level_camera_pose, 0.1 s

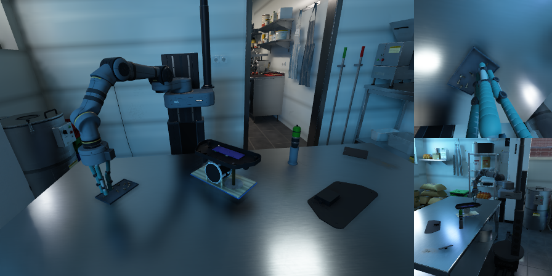R -438 478 675, 0 100 0, -62 0 -79, 19. Base. Camera 512, -2 37 93, 100 5 0
R390619419500600500438500421019 B500500500

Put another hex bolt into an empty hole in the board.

R390621419500600500438500421017
